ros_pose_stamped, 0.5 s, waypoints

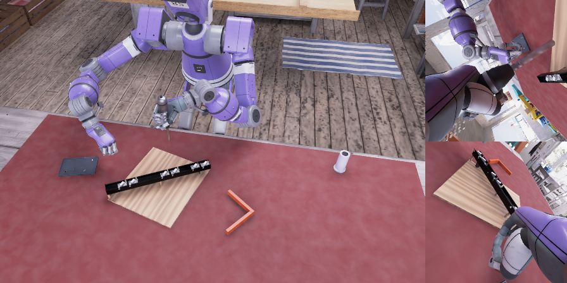R 550 -256 66, 7 -5 -100, 45 90 -1, 0, tips 18 39 106, 20 52 108, 7 44 65, -10 42 57. L 558 -27 258, 95 -22 -23, 24 96 10, 0, tips 36 -65 102, 20 -36 70, 5 -35 69, -9 -32 65. Base. Camera 1407 366 1082, -70 -16 -70, -21 98 -1
right_pose: {position: {x: 0.5496, y: -0.2556, z: 0.0657}, orientation: {x: 0.229, y: 0.973, z: -0.016, w: 0.039}}
right_gripper: {position: 0.0000}
right_thumb: {thumb_x: 0.0179, thumb_y: 0.0390, thumb_z: 0.1062}
right_index: {index_x: 0.0197, index_y: 0.0516, index_z: 0.1080}
right_middle: {middle_x: 0.0066, middle_y: 0.0443, middle_z: 0.0645}
right_ring: {ring_x: -0.0099, ring_y: 0.0421, ring_z: 0.0573}
left_pose: {position: {x: 0.5583, y: -0.0266, z: 0.2576}, orientation: {x: 0.127, y: 0.773, z: -0.039, w: 0.621}}
left_gripper: {position: 0.0000}
left_thumb: {thumb_x: 0.0362, thumb_y: -0.0653, thumb_z: 0.1017}
left_index: {index_x: 0.0198, index_y: -0.0359, index_z: 0.0702}
left_middle: {middle_x: 0.0051, middle_y: -0.0351, middle_z: 0.0693}
left_ring: {ring_x: -0.0092, ring_y: -0.0316, ring_z: 0.0646}
base: {forward: 0.0000, left: 0.0000, turn_left: 0.000}

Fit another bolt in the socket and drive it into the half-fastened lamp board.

right_pose: {position: {x: 0.5256, y: -0.2121, z: 0.0905}, orientation: {x: -0.021, y: 0.989, z: 0.004, w: 0.143}}
right_thumb: {thumb_x: 0.0184, thumb_y: 0.0425, thumb_z: 0.1042}
right_index: {index_x: 0.0199, index_y: 0.0481, index_z: 0.1056}
right_middle: {middle_x: 0.0066, middle_y: 0.0438, middle_z: 0.0649}
right_ring: {ring_x: -0.0099, ring_y: 0.0421, ring_z: 0.0572}
left_pose: {position: {x: 0.5544, y: -0.1212, z: 0.2479}, orientation: {x: 0.247, y: 0.730, z: -0.143, w: 0.622}}
left_thumb: {thumb_x: 0.0342, thumb_y: -0.0704, thumb_z: 0.0986}
left_index: {index_x: 0.0217, index_y: -0.0430, index_z: 0.0553}
left_middle: {middle_x: 0.0055, middle_y: -0.0432, middle_z: 0.0584}
left_ring: {ring_x: -0.0095, ring_y: -0.0426, ring_z: 0.0526}
base: {forward: 0.0000, left: -0.0001, turn_left: 0.000}
